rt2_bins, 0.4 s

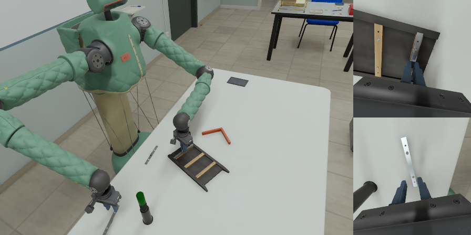R 510 -740 62, -1 0 -100, -98 -22 1, 29. L 638 -275 36, 0 0 -100, -93 37 0, 7. Camera 1070 -1028 1011, -40 65 -65, 88 46 -8

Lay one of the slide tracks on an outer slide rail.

0 128 128 128 128 128 128 188 130 128 129 128 128 128 255
